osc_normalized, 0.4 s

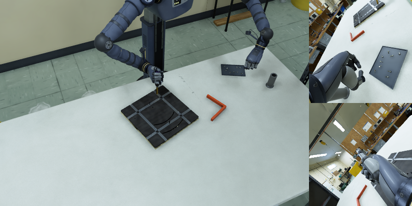R 378 -302 191, 81 58 11, 55 -81 19, 0, tips 66 95 80, 21 34 66, 6 30 59, -11 27 54, -28 40 72. L 556 189 73, 0 0 -100, -22 98 0, 0, tips 18 -36 106, 18 -58 107, 6 -43 74, -10 -40 66, -21 -39 60. Base. Camera 1246 -1119 1369, -49 41 -77, 64 77 0

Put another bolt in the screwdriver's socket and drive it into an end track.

[0.000, 0.000, 0.000, 0.000, 0.000, 0.000, 1.00, 0.000, 0.000, 0.000, 0.000, 0.000, 0.000, 0.000, 0.000, 0.000, 0.000, 0.000, 0.000, 0.000, 0.000, 0.000, 0.000, 0.000, 0.000, 0.000, 0.000, 0.000, 1.00, 0.000, 0.000, 0.000, 0.000, 0.000, 0.000, 0.000, 0.000, 0.000, 0.000, 0.000, 0.000, 0.000, 0.000, 0.000, 0.000, 0.000, 0.000]
